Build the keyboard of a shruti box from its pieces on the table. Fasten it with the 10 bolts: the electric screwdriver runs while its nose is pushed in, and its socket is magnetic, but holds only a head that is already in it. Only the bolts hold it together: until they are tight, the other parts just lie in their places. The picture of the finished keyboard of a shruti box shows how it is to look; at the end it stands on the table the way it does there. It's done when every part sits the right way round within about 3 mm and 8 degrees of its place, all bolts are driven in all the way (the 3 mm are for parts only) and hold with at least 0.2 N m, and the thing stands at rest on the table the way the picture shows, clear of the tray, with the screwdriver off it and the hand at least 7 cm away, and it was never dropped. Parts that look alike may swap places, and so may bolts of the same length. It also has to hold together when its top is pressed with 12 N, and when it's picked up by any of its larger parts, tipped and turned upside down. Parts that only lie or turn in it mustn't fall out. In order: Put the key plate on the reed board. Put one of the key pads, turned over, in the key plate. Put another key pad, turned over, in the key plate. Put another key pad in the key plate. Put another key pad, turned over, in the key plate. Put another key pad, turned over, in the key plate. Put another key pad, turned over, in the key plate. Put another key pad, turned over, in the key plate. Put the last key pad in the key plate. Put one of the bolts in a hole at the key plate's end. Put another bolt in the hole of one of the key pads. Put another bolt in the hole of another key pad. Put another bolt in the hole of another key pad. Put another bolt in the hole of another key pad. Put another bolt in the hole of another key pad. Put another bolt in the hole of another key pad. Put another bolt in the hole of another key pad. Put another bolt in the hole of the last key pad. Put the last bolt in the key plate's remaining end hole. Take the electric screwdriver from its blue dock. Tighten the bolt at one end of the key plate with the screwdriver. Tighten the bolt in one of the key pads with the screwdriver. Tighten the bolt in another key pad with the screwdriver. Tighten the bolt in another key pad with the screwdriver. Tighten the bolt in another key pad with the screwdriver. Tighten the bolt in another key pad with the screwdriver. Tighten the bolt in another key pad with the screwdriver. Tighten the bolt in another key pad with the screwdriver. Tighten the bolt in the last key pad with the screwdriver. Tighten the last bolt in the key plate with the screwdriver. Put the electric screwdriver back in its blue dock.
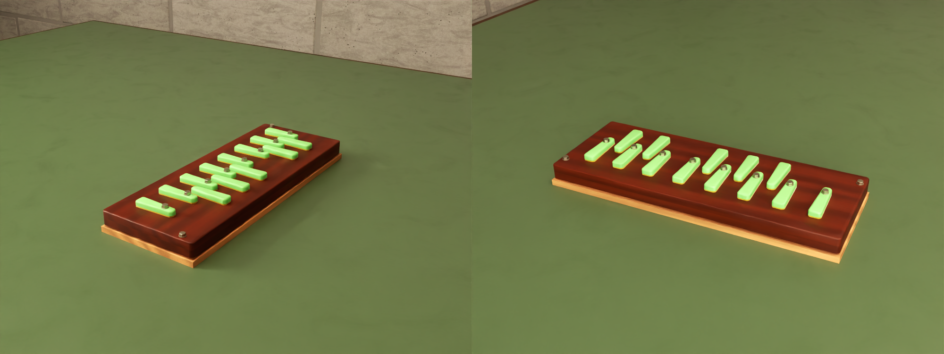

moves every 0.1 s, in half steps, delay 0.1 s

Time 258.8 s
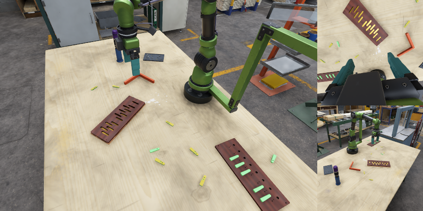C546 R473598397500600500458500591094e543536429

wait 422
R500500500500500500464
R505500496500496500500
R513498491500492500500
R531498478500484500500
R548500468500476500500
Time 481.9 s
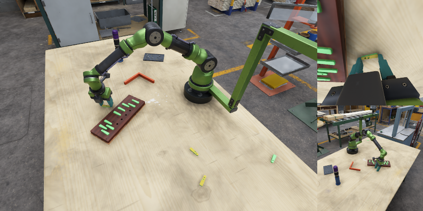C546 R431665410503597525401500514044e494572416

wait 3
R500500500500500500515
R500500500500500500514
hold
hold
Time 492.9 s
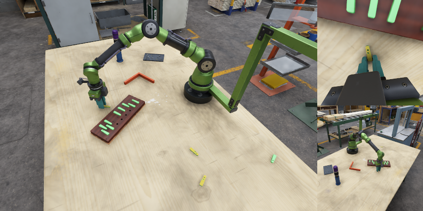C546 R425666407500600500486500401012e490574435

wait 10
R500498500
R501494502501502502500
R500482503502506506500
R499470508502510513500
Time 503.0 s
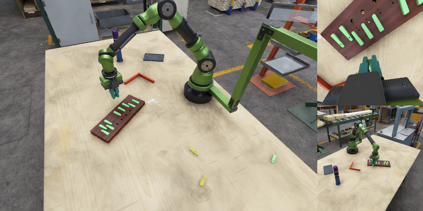C546 R448652409500600500423500436011e508552434

R575506436500460500500
R568512444499462498500
R554518456499468498500
R538520467500476500500
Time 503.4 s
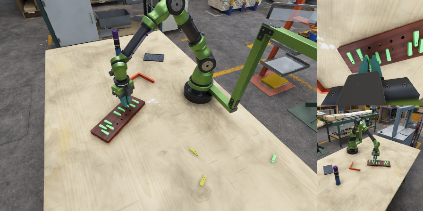C546 R461654398500600500442500419011e512549431

R523516481500484500500
R511510492500492500500
R503506498
hold
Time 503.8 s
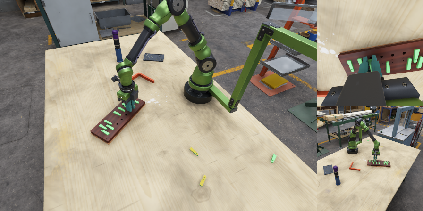C546 R465657394500600500450500413011e513549429

R500500500499500498500
hold
R500500500500500500500
hold
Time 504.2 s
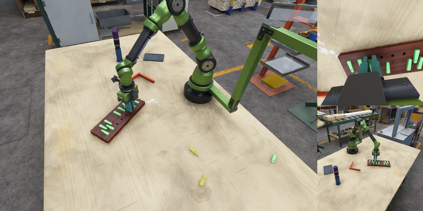C546 R465657394500600500450500413011e513549430

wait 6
R500502500
R500506500
R500508500500498500500
R500510500
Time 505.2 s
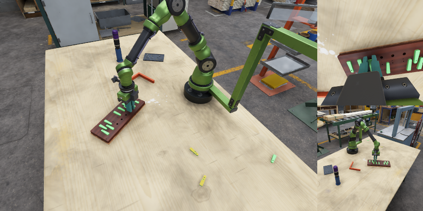C546 R465658394500600500450500413011e512549429

R500512500
R500510500
R500506500
R500504500
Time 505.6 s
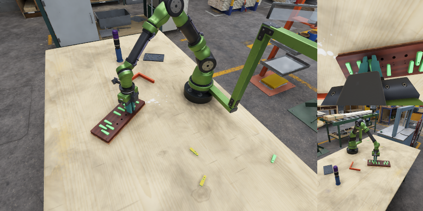C546 R465660394500600500451500413011e511550429

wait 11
R500502500500500500509
hold
hold
hold
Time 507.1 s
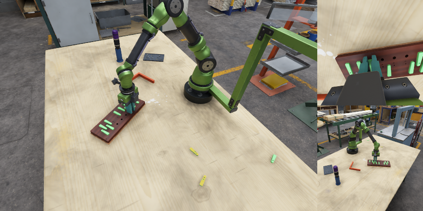C546 R465660394500600500451500413011e511550429

hold
hold
hold
hold
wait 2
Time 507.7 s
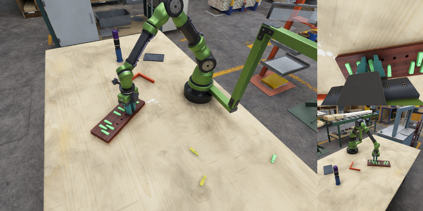C546 R465661394500600500451500413020e511550429

hold
hold
hold
hold
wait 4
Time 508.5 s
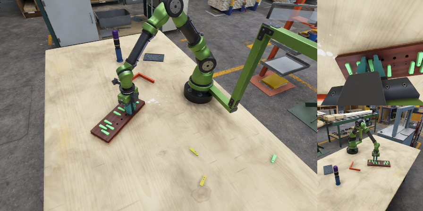C546 R465661394500600500451500413020e511550429

hold
hold
hold
hold
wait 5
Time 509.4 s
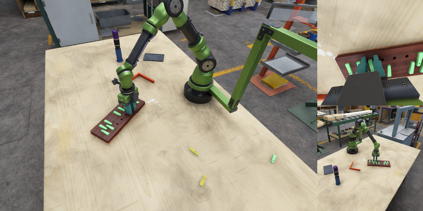C546 R465661394500600500451500413020e511550429

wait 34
R500498500
R500494500
R502488499
R503482498500500500508
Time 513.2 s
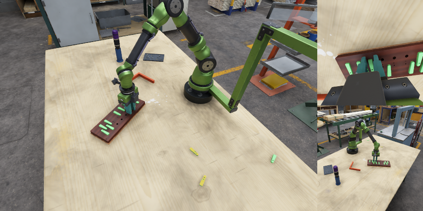C546 R465660394500600500451500413020e511550429

R510472490498502497500
R520464480498504494500
R534460468496508491500
R549462455495508489500
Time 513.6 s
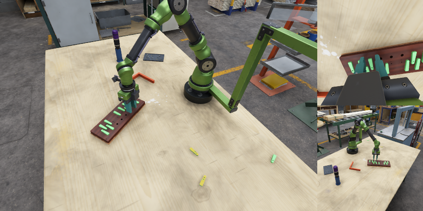C546 R468653391503600498449500414028e516547429

R560470447492510489500
R570480440492510489500
R576488438492510489500
R577492437492510489500
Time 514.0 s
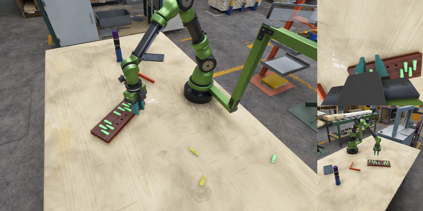C546 R480648381510599493444500417028e520545428

R579496438491508487500
R580500440492508489500
R581502441492510489500
R582504443492510489500
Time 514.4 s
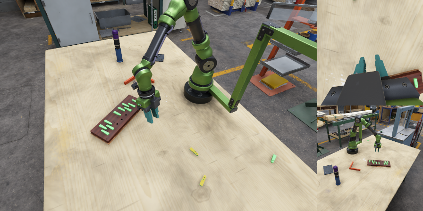C546 R496647368517598487438500421028e523543425

R582508446490510490500
R582510446490508490500
R581514449490508490500
R579518453490510490500
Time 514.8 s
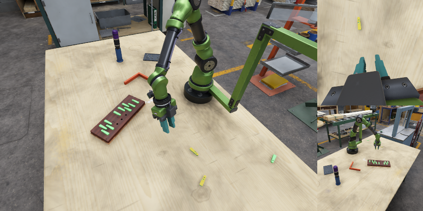C546 R514648356523595479433500426028e525543422

R577524456490510490500
R569528460490510490500
R558532468491508491500
R542530477493506493500
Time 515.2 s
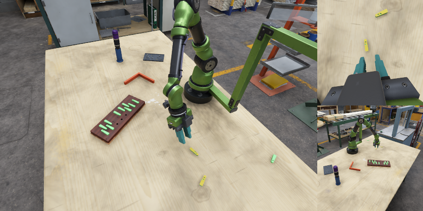C546 R532654346529591470427500432028e522546415

R527524486495504496500
R513516493
R505508496
R500504500499500498500
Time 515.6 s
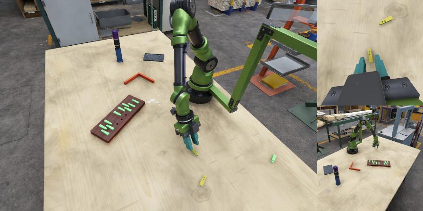C546 R537659343530589467426500433028e520548413

hold
R500500500
hold
hold
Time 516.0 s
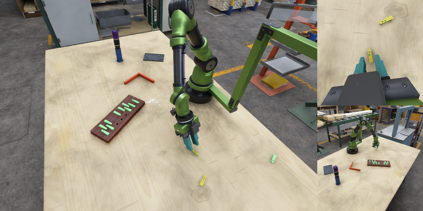C546 R537659343531589466425500433028e519548413

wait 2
R500502500
R500506500
R500510500
R500516500
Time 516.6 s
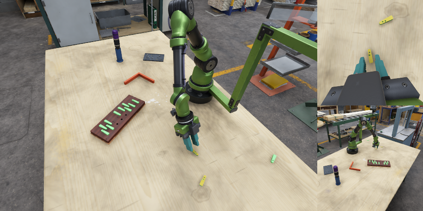C546 R537660343530589466426500433028e519549412

R502520499
R502518499
R500514500498502501500
R500508500
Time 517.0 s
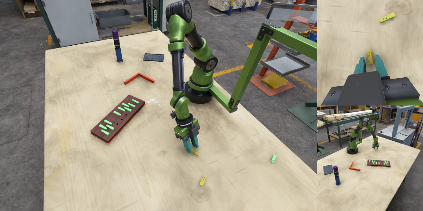C546 R537664343530589466425500433028e517551410

R500504500500500500481
hold
hold
hold
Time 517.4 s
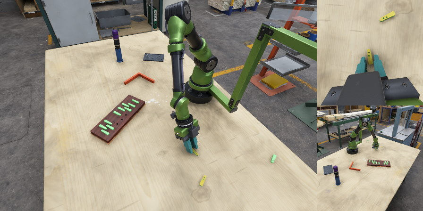C546 R537664343530589466425500434016e516551410

hold
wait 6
Re486508508
hold
hold
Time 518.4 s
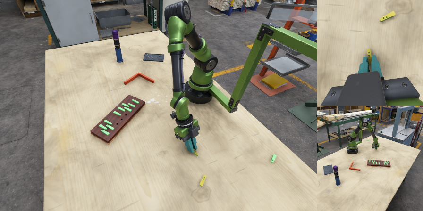C546 R537664343530589466425500434012e515552410

hold
R500496500
R497488502502498503500
R491474504507496507500
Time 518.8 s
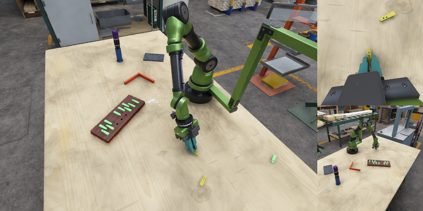C546 R537664343530589466425500434012e514552411

R479460508512492513500
R460450517520486520500
R440448526527480527500
R423454534532476534500
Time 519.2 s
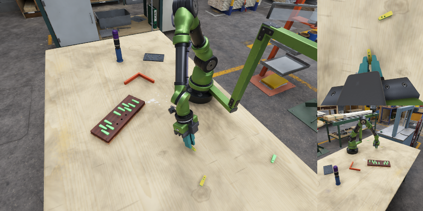C546 R531655346521595478431499428012e527544412

R411464540532474541500
R402476546532474544500
R400486550530474545500
R401494554528474546500
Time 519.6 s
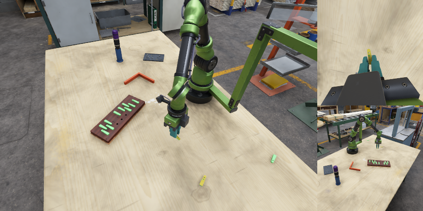C546 R512648354494600502446499416012e533542411

R402500556526474546500
R402508556524474547500
R405516554522474551500
R414524552519474550500
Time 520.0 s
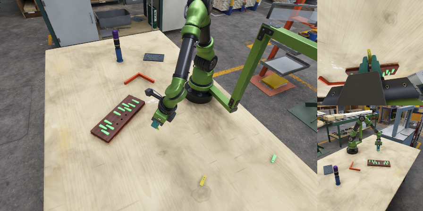C546 R494648365465592514461499408012e534542410

R427528546514474547500
R445532537512478541500
R466530525507484530500
R482524513503490518500e484520475
